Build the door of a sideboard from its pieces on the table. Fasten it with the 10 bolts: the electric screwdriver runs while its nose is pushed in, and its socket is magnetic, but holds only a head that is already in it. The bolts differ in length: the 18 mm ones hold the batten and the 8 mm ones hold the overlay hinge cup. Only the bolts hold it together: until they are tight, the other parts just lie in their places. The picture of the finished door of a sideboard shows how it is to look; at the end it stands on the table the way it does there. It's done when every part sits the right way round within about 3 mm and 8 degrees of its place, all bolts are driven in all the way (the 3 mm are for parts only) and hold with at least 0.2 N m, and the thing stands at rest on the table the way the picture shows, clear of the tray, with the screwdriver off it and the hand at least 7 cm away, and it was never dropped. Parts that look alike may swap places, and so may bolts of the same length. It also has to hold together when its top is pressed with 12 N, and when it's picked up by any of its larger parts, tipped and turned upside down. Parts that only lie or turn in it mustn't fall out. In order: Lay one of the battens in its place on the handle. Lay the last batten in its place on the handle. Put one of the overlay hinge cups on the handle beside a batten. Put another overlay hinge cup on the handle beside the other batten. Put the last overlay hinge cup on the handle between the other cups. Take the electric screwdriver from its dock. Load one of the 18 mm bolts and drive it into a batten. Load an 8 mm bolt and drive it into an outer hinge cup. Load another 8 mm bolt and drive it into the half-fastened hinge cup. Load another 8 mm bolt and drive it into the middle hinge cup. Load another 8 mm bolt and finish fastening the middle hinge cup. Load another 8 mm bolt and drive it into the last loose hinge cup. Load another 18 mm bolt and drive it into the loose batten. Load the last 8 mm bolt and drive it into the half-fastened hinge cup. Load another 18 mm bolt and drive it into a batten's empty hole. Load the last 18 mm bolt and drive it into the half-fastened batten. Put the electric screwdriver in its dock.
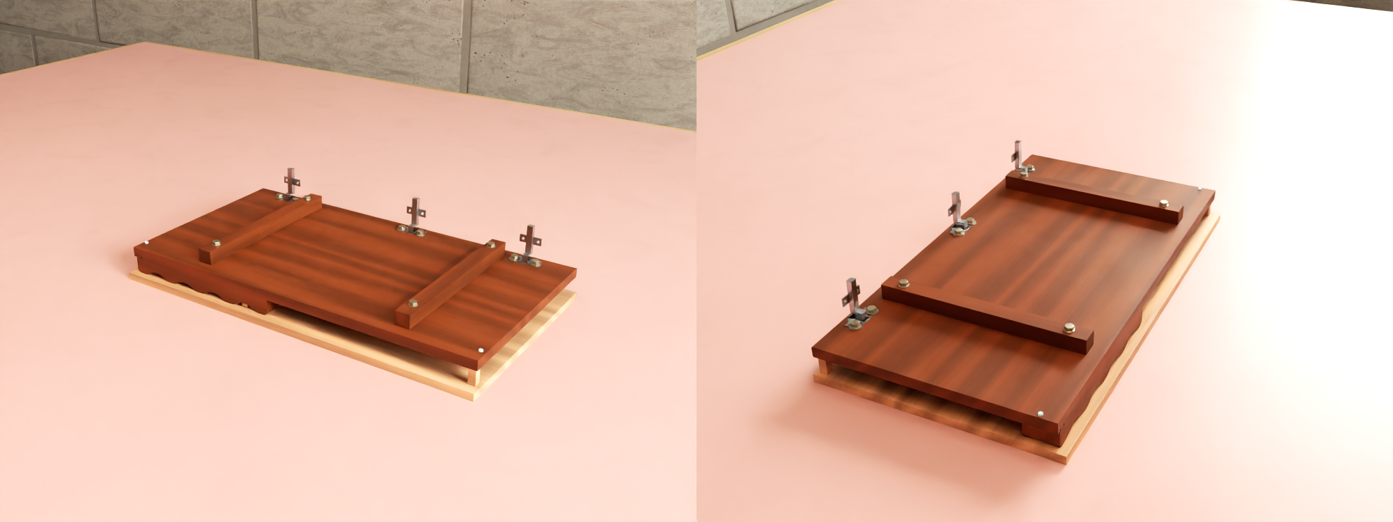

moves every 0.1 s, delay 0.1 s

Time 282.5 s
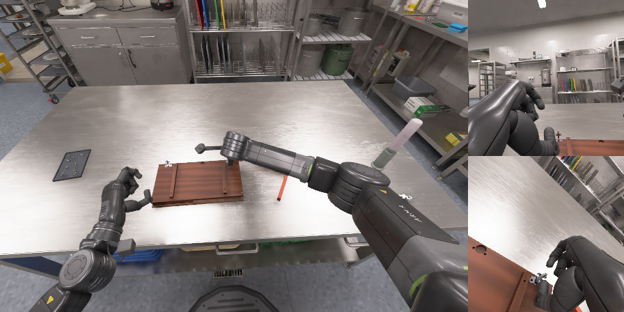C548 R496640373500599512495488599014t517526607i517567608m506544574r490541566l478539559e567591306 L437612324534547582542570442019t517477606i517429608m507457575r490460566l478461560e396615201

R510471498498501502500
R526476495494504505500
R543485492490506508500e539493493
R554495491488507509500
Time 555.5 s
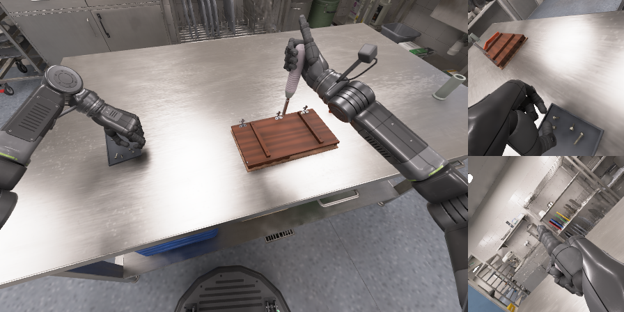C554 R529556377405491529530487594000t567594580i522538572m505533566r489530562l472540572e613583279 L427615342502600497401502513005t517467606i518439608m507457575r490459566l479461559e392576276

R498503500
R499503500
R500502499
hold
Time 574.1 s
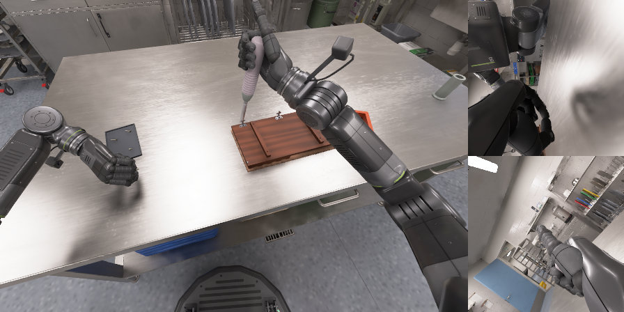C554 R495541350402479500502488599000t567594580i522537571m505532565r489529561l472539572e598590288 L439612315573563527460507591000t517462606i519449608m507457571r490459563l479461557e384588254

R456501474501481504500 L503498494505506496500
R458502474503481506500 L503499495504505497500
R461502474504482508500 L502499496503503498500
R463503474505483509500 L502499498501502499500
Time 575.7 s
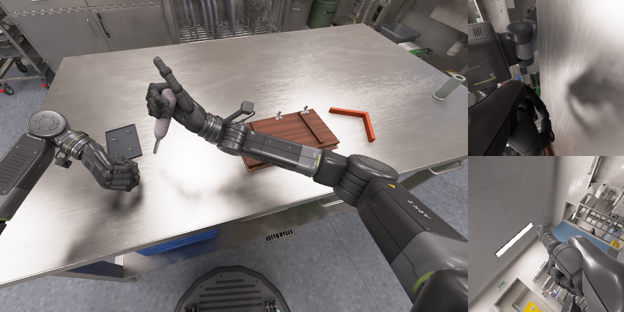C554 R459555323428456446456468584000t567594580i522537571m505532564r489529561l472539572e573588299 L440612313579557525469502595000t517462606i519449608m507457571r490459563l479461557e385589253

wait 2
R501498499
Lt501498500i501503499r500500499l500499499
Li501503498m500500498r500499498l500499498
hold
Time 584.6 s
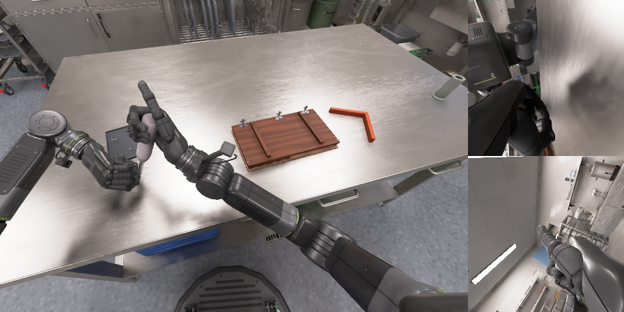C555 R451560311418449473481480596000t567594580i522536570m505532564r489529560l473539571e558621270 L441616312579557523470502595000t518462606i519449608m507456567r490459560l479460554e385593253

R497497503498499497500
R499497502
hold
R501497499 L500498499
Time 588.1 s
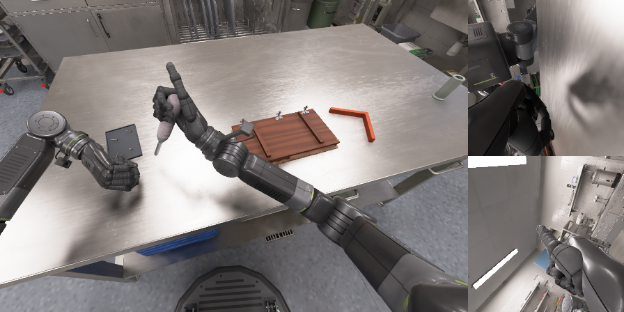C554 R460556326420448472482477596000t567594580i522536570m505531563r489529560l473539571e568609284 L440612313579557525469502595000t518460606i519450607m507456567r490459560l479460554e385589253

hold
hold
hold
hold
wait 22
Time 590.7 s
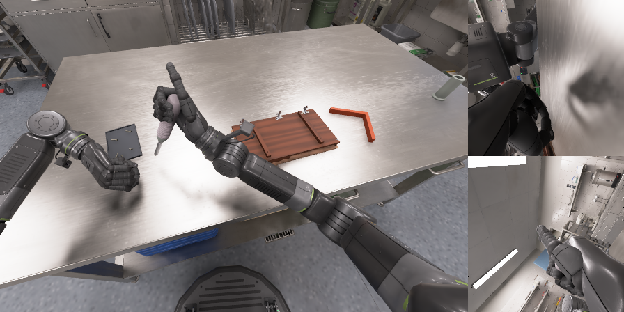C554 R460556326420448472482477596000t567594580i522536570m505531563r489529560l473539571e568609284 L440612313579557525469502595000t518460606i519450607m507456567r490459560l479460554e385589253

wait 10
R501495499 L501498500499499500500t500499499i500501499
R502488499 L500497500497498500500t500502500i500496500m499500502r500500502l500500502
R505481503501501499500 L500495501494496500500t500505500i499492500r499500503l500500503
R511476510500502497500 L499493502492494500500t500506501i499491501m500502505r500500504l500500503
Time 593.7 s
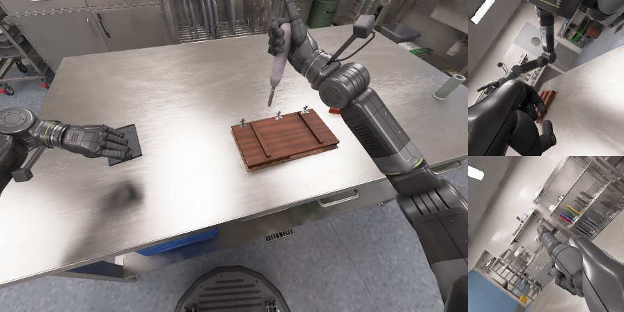C554 R519543371403489523524487596000t566595580i522536570m505531563r489529560l473538571e604589284 L435600322561576521422555529003t518466607i518439608m506457574r490460566l478461559e379583249

R511522503500503498500 L497494504488484501500
R504522501 L497495504488483501500
R501517499 L497495504488483501500
R500511499 L497495504488483501500
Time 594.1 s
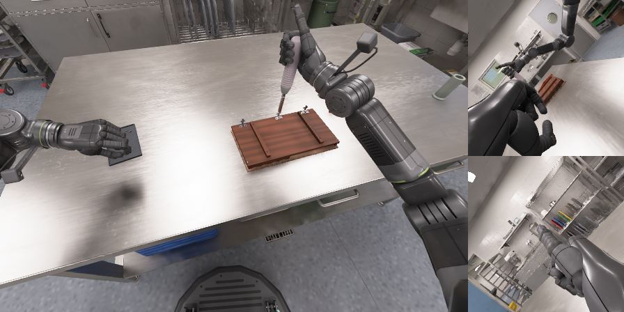C554 R525551374404491528529487595000t566595580i522536570m505531563r489529560l473538571e606591280 L434598325556581520418557502003t518466607i518439608m506457574r490460566l478461559e376580245

R500506499 L497495504488483502500e492486491
L497496505489483502500
L496496505489483502500
R501498498499500499500 L496497504489483502500
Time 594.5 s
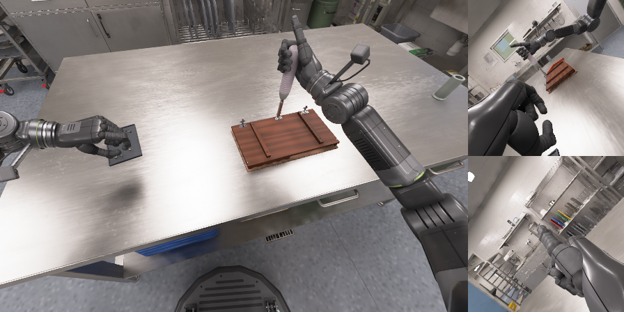C554 R525555374404491528529487595000t566595580i522536570m505531563r489529560l473538571e606593279 L432597327549585519419553474003t518466607i518439608m506457574r490460566l478461559e373576241

L497497504490483502500
L497497505491482502500
L497498505491482502500
L497499505490481502500
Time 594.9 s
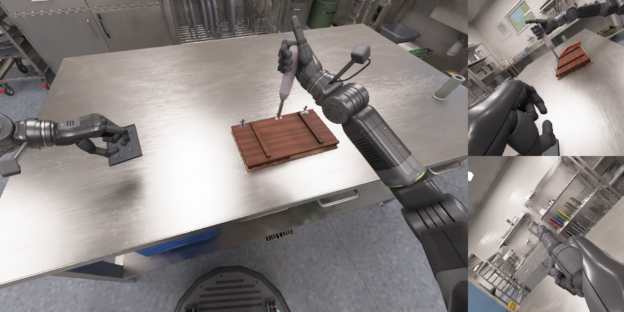C554 R525555374404492528529487595000t566595580i522536570m505531563r489529560l473538571e606593279 L430597330542589517429544445003t518466607i518439608m506457574r490460566l478461559e370569237

L497499504491482502500
L497498504491481503500
L498498504492482503500
L498499504492481503500
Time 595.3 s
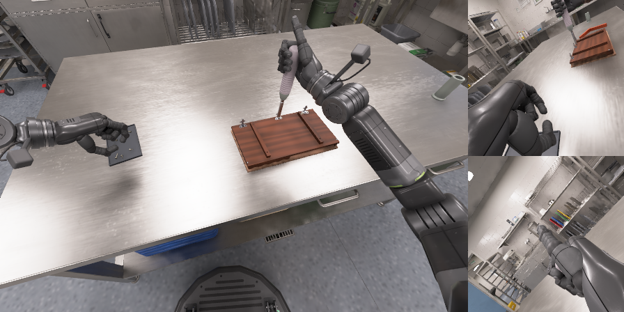C554 R525555374404492528529487595000t566595580i522536570m505531563r489529560l473538571e606593279 L428598333536592515442535427003t518466607i518439608m506457574r490460566l478461559e369566236

L497500504492481503500
L497500505492481503500
L497500505492481503500
L497501505493480503500
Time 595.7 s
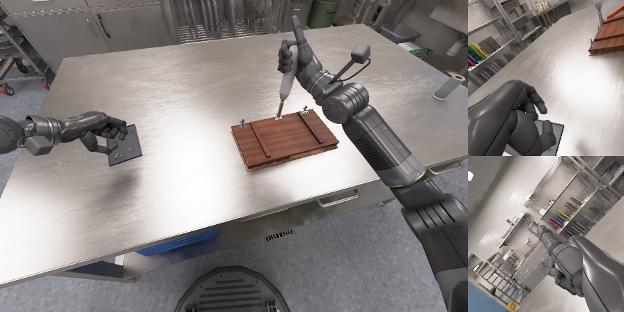C554 R525555374404492528529487595000t566595580i522536570m505531563r489529560l473538571e606593279 L426599335528595513464522409003t518466607i518439608m506457574r490460566l478461559e368563237

L497501504494480503500
L497502504494480503500
L497502504494480504500
L497503504494481504500e505505515
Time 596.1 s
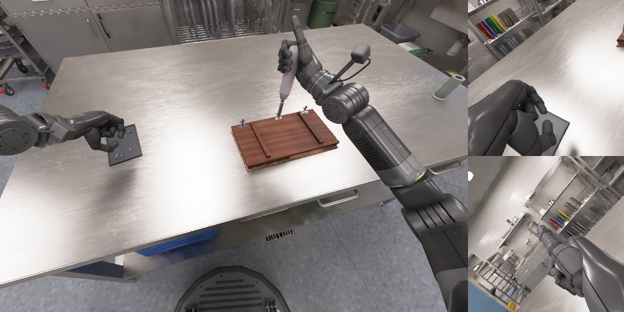C554 R525555374404492528529487595000t566595580i522536570m505531563r489529560l473538571e606593279 L424600337522597511486514402003t518466607i518439608m506457574r490460566l478461559e369564239

L497503504495481504500
L497503504495480504500
L498504504495480504500
L498504505495480504500
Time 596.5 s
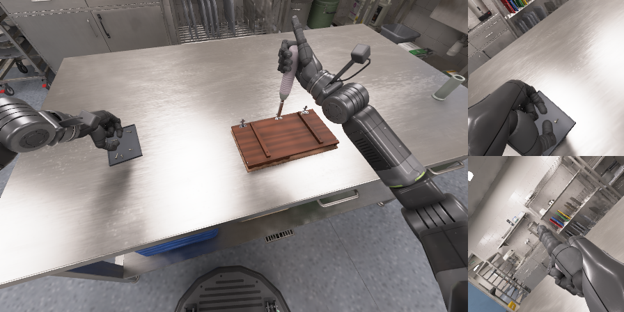C554 R525555374404492528529487595000t566595580i522536570m505531563r489529560l473538571e606593279 L422602339514599508511507401003t518466607i518439608m506457574r490460566l478461559e371567245

L497504505496480504500
L497504505497481505500
R500498499 L498505504497482505500
L498505504497483504500
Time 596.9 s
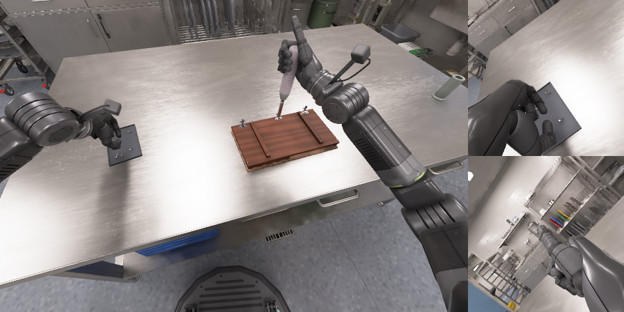C554 R525555374404492528529487595000t566595580i522536570m505531563r489529560l473538571e606593279 L420604341507600506537503407003t518466607i518439608m506457574r490460566l478461559e375571253

L498509503498485503500
L498514501498489503500
L499519500499493503500
L499519500499496501500e503506503
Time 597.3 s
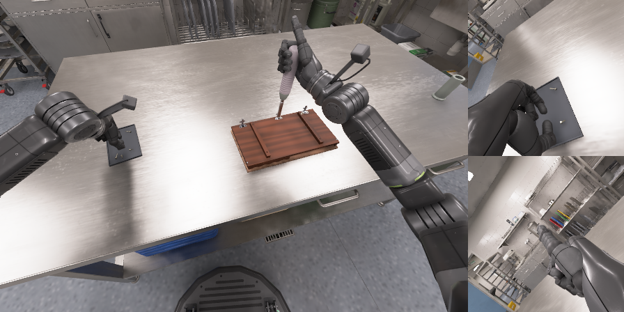C554 R525555374404492528529487595000t566595580i522536570m505531563r489529560l473538571e606593279 L418609342501600503556502417003t518466607i518439608m506457574r490460566l478461559e380575259

L499517500
L499511500
L500506499
hold
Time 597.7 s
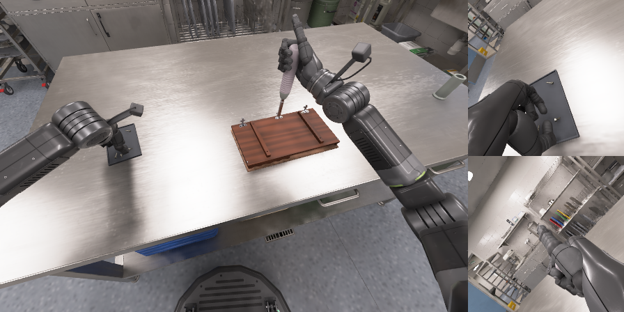C555 R525555374404492528529487595000t566595580i522536570m505531563r489529560l473538571e606592279 L418614342501600502558501419003t518466607i518439608m506457574r490460566l478461559e380576259

hold
hold
hold
hold
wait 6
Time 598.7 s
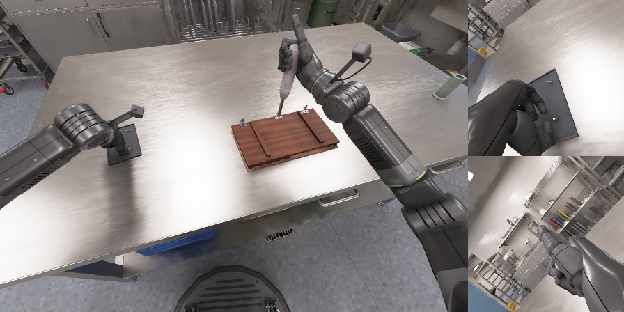C554 R525555374404492528529487595000t566595580i522536570m505531563r489529560l473538571e606592279 L418615342501600502558501419003t518466607i518439608m506457574r490460566l478461559e380576259

hold
hold
hold
hold
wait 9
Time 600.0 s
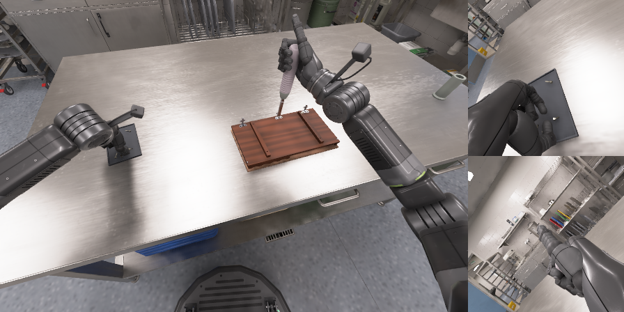C554 R525555374404492528529487595000t566595580i522536570m505531563r489529560l473538571e606592279 L418615342501600502558501419003t518466607i518439608m506457574r490460566l478461559e380576259

hold
hold
hold
hold
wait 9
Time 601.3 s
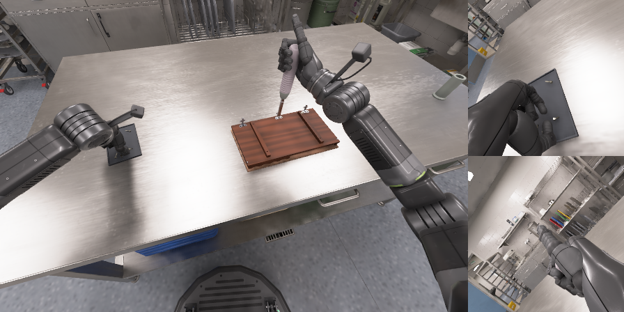C554 R525555374404492528529487595000t566595580i522536570m505531563r489529560l473538571e606592279 L418615342501600502558501419003t518466607i518439608m506457574r490460566l478461559e380576259

hold
hold
hold
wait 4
R500499500
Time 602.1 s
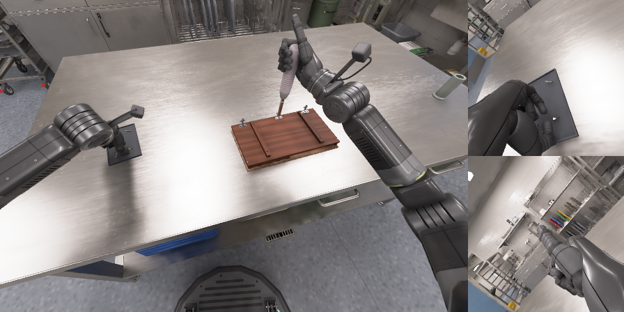C554 R525555374404492528529487595000t566595580i522536570m505531563r489529560l473538571e606592279 L418615342501600502558501419003t518466607i518439608m506457574r490460566l478461559e380576259

R500500502
R499501503
R499502503
R499503503
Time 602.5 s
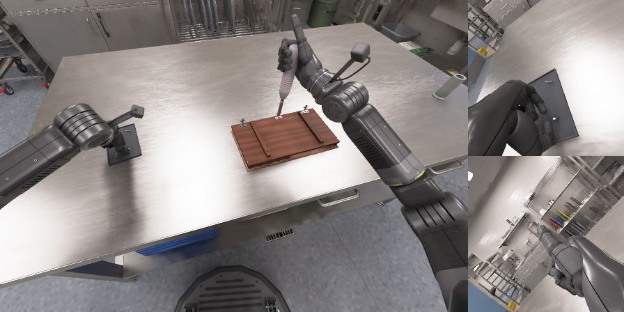C554 R525555375404492528529487595000t566595580i522536570m505531563r489529560l473538571e606592280 L418615342501600502558501419003t518466607i518439608m506457574r490460566l478461559e380576259

R500503502
R500502500
R500502499
R500502499
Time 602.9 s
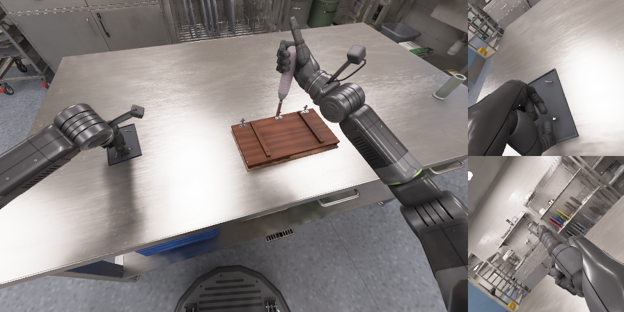C554 R524557376404492528529487595000t566595580i522536570m505531563r489529560l473538571e606592280 L418615342501600502558501419003t518466607i518439608m506457574r490460566l478461559e380576259

R500501499
R500500499
R500500499
R500501499
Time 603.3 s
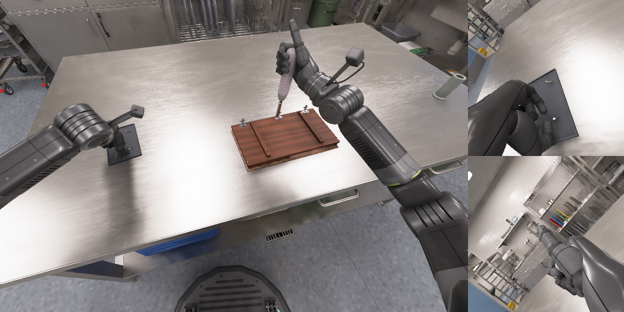C554 R524558376404492528529487595000t566595580i522536570m505531563r489529560l473538571e606592280 L418615342501600502558501419003t518466607i518439608m506457574r490460566l478461559e380576259

hold
R501501499
R501501499
R500502499
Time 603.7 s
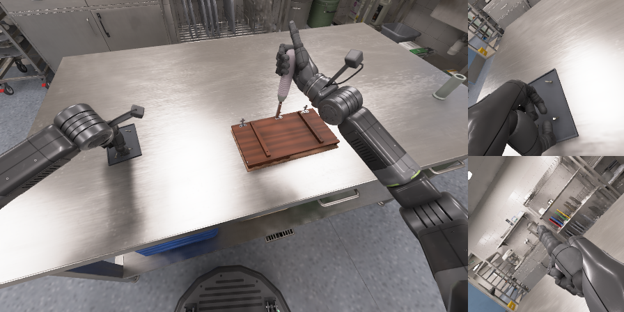C554 R524559376404492528529487595000t566595580i522536570m505531563r489529560l473538571e606592279 L418615342501600502558501419003t518466607i518439608m506457574r490460566l478461559e380576259

R500498499
hold
hold
hold
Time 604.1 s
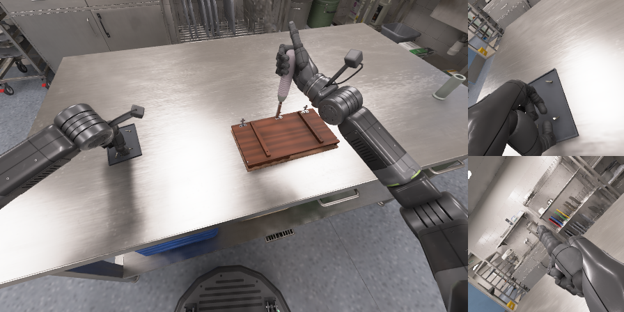C554 R524559376404492528529488595000t566595580i522536570m505531563r489529560l473538571e606592280 L418615343501600502558501419003t518466607i518439608m506457574r490460566l478461559e380576259

hold
hold
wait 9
R500498500
hold
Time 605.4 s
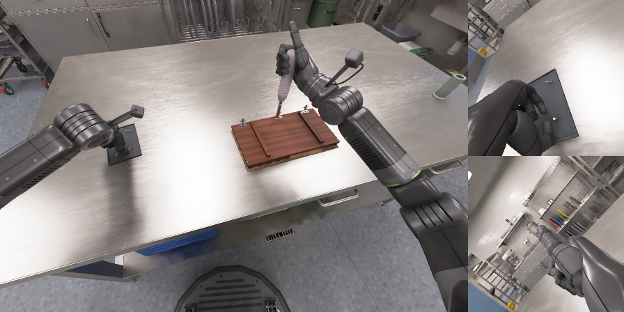C554 R525559376404492528529488595000t566595580i522536570m505531563r489529560l473538571e606593279 L418615342501600502558501419003t518466607i518439608m506457574r490460566l478461559e380576259

hold
R500499498
hold
hold
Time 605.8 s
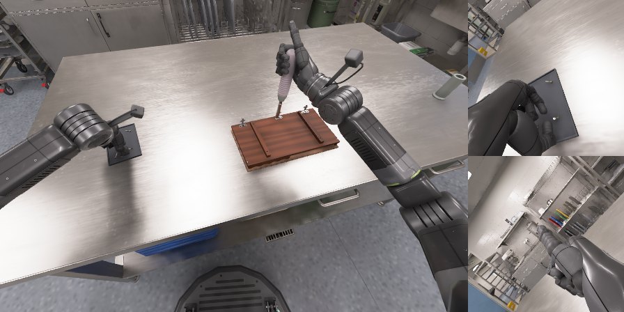C554 R525559376404492529529488595000t566595580i522536570m505531563r489529560l473538571e606592280 L418615342501600502558501419003t518466607i518439608m506457574r490460566l478461559e380576259

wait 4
R500498498
hold
hold
Re493509499
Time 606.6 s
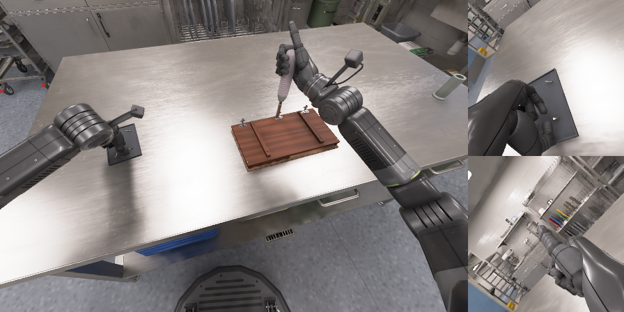C554 R524559376404492528529487595000t566595580i522536570m505531563r489529560l473538571e606593279 L418615342501600502558501419003t518466607i518439608m506457574r490460566l478461559e380576259

hold
hold
hold
hold
hold
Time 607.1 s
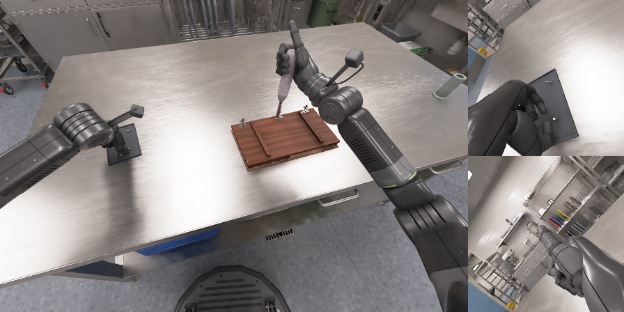C555 R525559376404492528529487595000t566595580i522536570m505531563r489529560l473538571e604595279 L418615342501600502558501419003t518466607i518439608m506457574r490460566l478461559e380576259

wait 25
R500500499
R500503499
R499506499
R498507500
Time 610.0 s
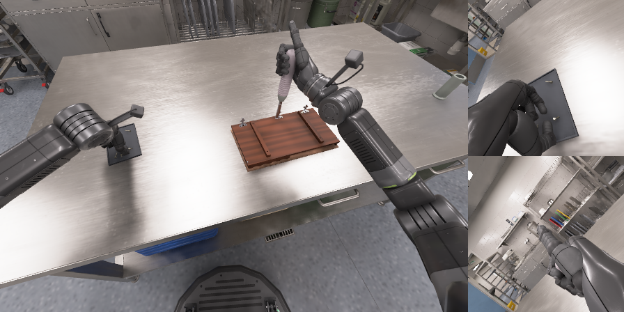C554 R524559376404492528529487595000t566595580i522536570m505531563r489529560l473538571e604595279 L418615342501600502558502419003t518466607i518439608m506457574r490460566l478461559e380576259

hold
R498505501
hold
hold
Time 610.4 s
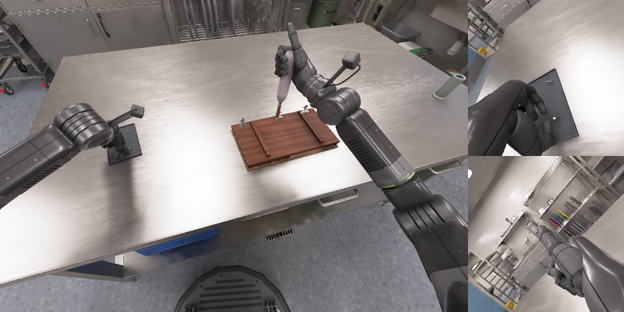C554 R524560376404493528529487595000t566595580i522536570m505531563r489529560l473538571e604595279 L418615343501600502558501419003t518466607i518439608m506457574r490460566l478461559e380576259

hold
hold
hold
hold
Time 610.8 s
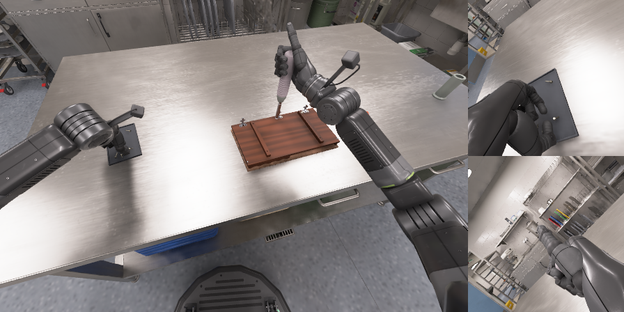C554 R524560376404493529529487595000t566595580i522536570m505531563r489529560l473538571e603595280 L418615343501600502558501419003t518466607i518439608m506457574r490460566l478461559e380576259

R500504499 L502499500
R500505499 L503500501500499500500
L505501503500498500500
L505502503
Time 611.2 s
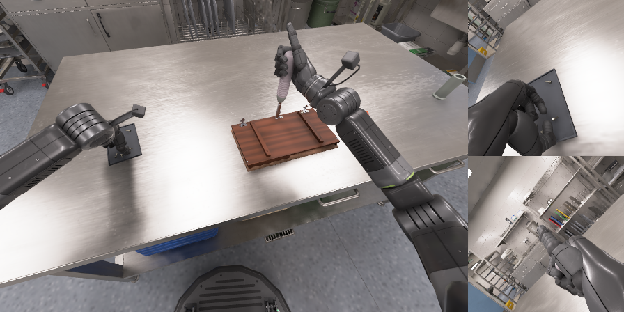C554 R524560376404493528529487595000t566595580i522536570m505531563r489529560l473538571e603595280 L418615343501600502559501419003t518466607i518439608m506457574r490460566l478461559e381576260

L505503502500499501500
L503503501
L503504501501499500500
R500505500 L502505501
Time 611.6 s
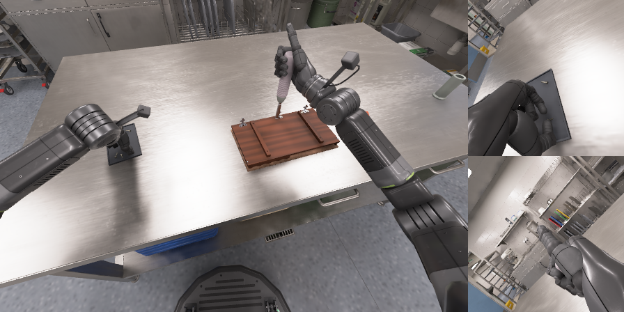C554 R524560376404493528529487595000t566595580i522536570m505531563r489529560l473538571e603595279 L420617344500600503560502420003t518466607i518439608m506457574r490460566l478461559e382578262

L502505500
L501505500
hold
L500502499
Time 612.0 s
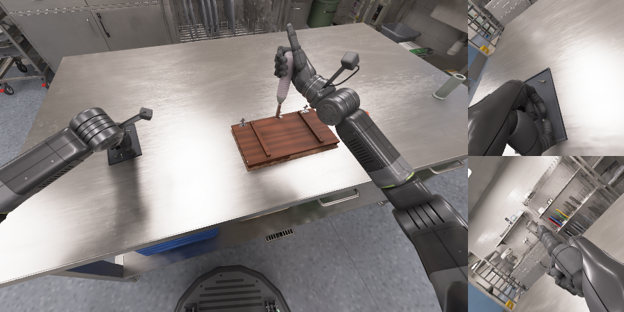C554 R524560376404493528529487595000t566595580i522536570m505531563r489529560l473538571e603595280 L420619344501600503560502420003t518466607i518439608m506457574r490460566l478461559e383579262

R500505499 L501502499
hold
L500499500
hold
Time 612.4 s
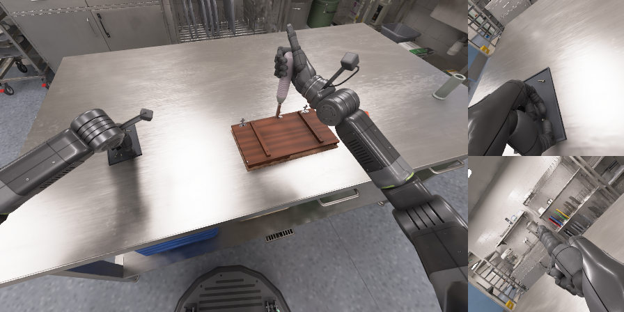C555 R520562376405493530531487594000t566595580i522536570m505531563r489529560l473538571e598597277 L417621346501600504559503419003t518466606i518440607m506457574r490460566l478461559e378581263

hold
hold
L501499499
Lt500497500i500504500
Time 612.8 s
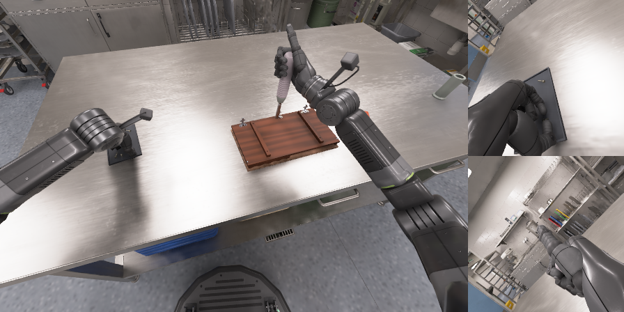C554 R524561376404493528529487595000t566595580i522536570m505531563r489529560l473538571e603595279 L420619345501600503560502420003t518466606i518440608m506457574r490460566l478461559e383579262

Lt500496500i500505500
R500505499 L500500499
Ri500502494r500503495l500500497 Lt500497500i501505500
R500505500 L500498499i501504500
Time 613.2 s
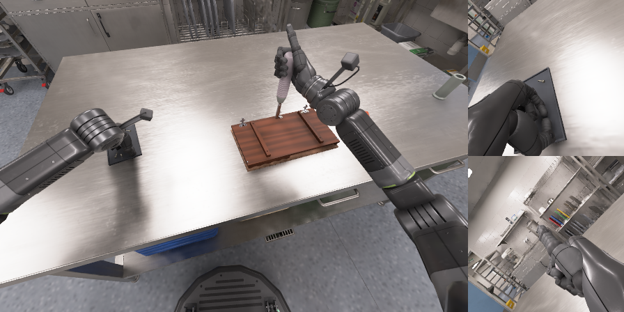C554 R524561376404493528529487595000t566595580i522536569m505531562r489529559l473538571e604595279 L420619344501600503560502420000t518462606i519444607m506457574r490460566l478461559e383579262

Li501504500
L501501500t500497500i500503500
R500505500 Lt500496500
Lt500500499i500501499
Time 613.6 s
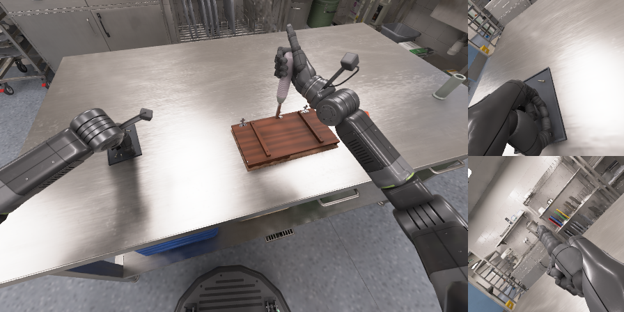C554 R524561376404493528529487595000t566595580i522536569m505531562r489528559l473538571e604595279 L420619344501600503560502420000t518461607i519448608m506456574r490460566l478461559e383579262

Lt500500499m500500498r500500499l501500499
L500501500r500500498l501500498
Lm500500497
R500505499 Li500501500r500499498
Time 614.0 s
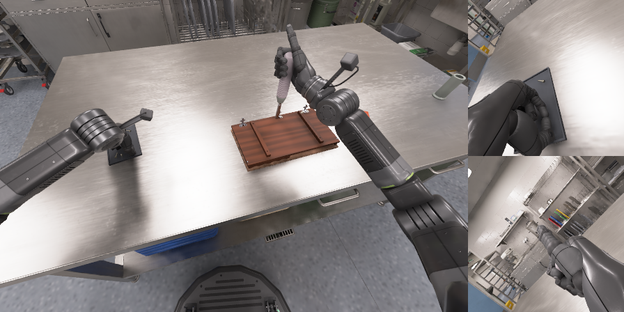C554 R524561377404494529529487595000t566595580i522536569m505531562r489528559l473538571e603595280 L420619345501600503560502420000t518461606i519448607m506456573r490460565l479461558e383579262

Ll500499499
L500498499
L500495499
L500493499
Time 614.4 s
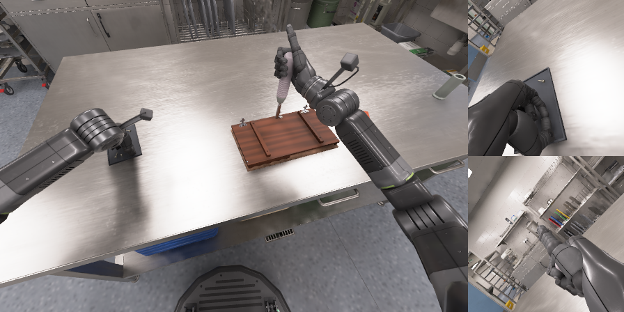C554 R524561376404493528529487595000t566594580i522536569m505531562r489528559l473538571e603595279 L420619344501600503560502420000t518461606i519448608m506456571r490459563l479460557e383579262

L501492500
L501494500
hold
hold
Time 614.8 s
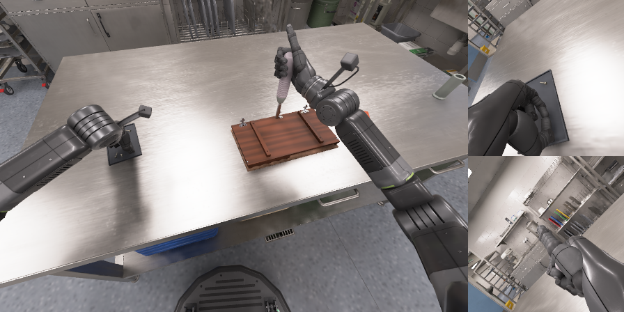C554 R524561376404493528529487595000t566594580i522536569m505531562r489528559l473538571e603595279 L420617345500600503560502420000t518461606i519448608m506456571r490459563l479460557e383579262

hold
hold
L500499499
hold
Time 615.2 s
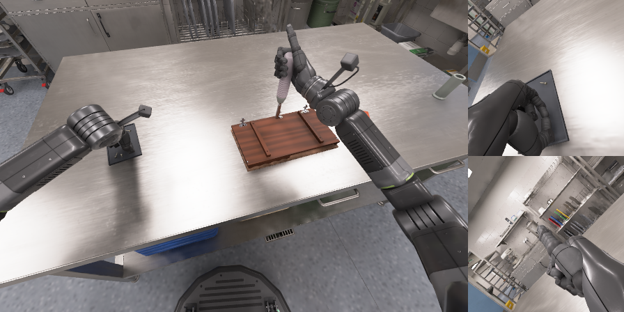C554 R524561376404493528529487595000t566594580i522536569m505531562r489528559l473538571e603595279 L420617345501600503560502420000t518461606i519448608m506456571r490459563l479460557e383578262

hold
hold
hold
hold
